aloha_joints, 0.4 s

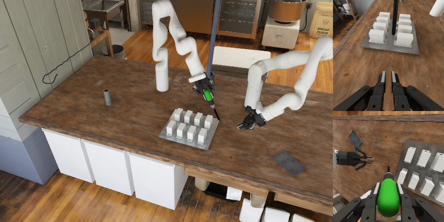R joints 30 27 -13 82 -17 57 -21, 427 101 283, -3 42 -91, 22 -88 -42, 34. L joints -65 54 -52 115 -8 41 112, 419 311 111, 7 -73 -68, -99 -12 3, 11. Camera 1689 369 1190, -72 -30 -62, -36 93 -3
[-1.136, 0.939, -0.900, 2.013, -0.144, 0.718, 1.949, 0.13, 0.526, 0.467, -0.228, 1.439, -0.289, 0.996, -0.364, 0.40]

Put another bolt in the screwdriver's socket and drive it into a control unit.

[-0.996, 0.800, -0.685, 1.831, -0.104, 0.851, 1.654, 0.07, 0.536, 0.508, -0.277, 1.324, -0.097, 1.150, -0.031, 0.29]
